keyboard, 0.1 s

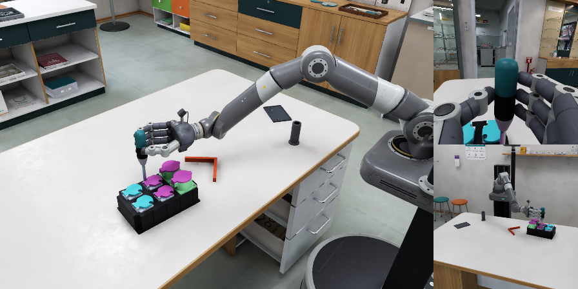R -230 690 980, -87 -2 -50, -50 0 87, 29, tips 0 -28 175, 30 25 178, 0 25 178, -30 25 178. Base. Camera 915, 1 57 82, 100 -1 0

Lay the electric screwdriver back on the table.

> x15 index 0 1 1
